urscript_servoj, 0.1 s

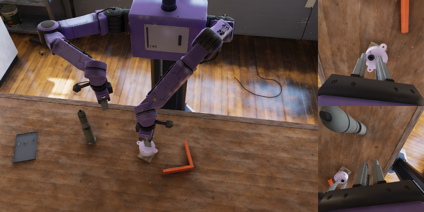R joints 99 62 87 119 -47 -113 -27, 438 -227 937, 0 1 -100, -86 -50 -1, 15. L joints 120 -12 34 71 -11 -67 -31, 531 -22 845, -3 3 -100, 100 -9 -3, 28. Torso joints 688. Base. Camera 1179 113 1923, -61 -9 -79, -14 99 0
servoj([1.7265, 1.0902, 1.5247, 2.0754, -0.8165, -1.9679, -0.4701]) # right
rq_move(215) # right
servoj([2.1014, -0.2064, 0.5991, 1.2459, -0.1919, -1.1683, -0.5401]) # left
rq_move(178) # left
set_torso([0.688])
set_base([0.000, 0.000, 0.0000])

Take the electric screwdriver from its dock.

servoj([1.7269, 1.0903, 1.5246, 2.0752, -0.8147, -1.9684, -0.4697]) # right
servoj([2.1853, -0.1801, 0.6346, 1.2608, -0.1385, -1.2555, -0.5208]) # left
set_base([0.000, 0.000, 0.0004])
